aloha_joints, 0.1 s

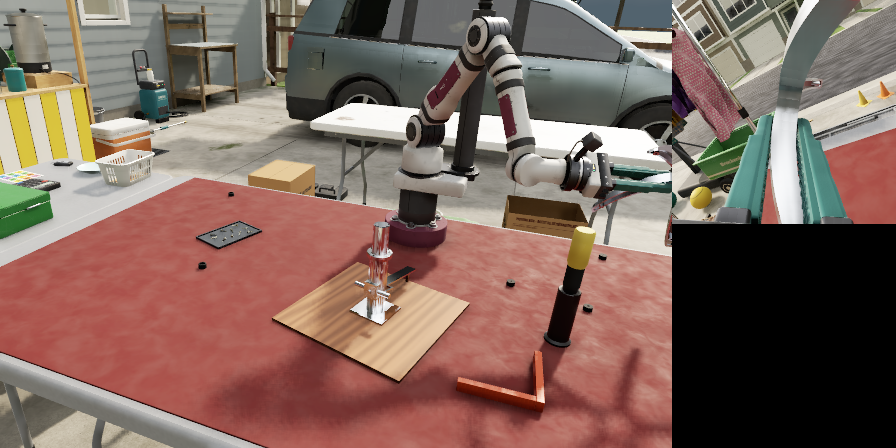R joints -43 33 117 93 87 34, 215 483 292, -18 98 -2, 82 14 -56, 19. Camera 1217 218 557, -86 -32 -40, -36 93 3
[-0.758, 0.583, 2.035, 1.629, 1.522, 0.602, 0.24]

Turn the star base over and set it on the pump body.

[-0.669, 0.559, 2.054, 1.589, 1.547, 0.432, 0.00]
